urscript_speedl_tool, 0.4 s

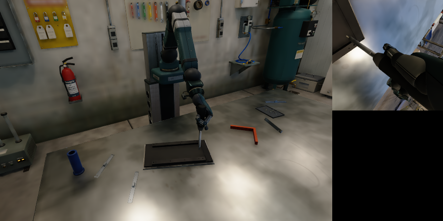R 102 407 610, -47 50 -72, 87 42 -28, 0, tips 66 96 77, 21 38 78, 5 34 72. Base. Camera 600, -2 47 88, 100 5 0

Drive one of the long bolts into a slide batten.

speedl(in_tool([-0.044, 0.037, 0.077, 0.01, 0.02, 0.04]), a=5)
rq_move(255)
set_thumb([0.000, 0.000, 0.000])
set_index([0.000, 0.000, 0.000])
set_middle([0.000, 0.000, 0.000])
set_base([0.000, 0.000, 0.000])
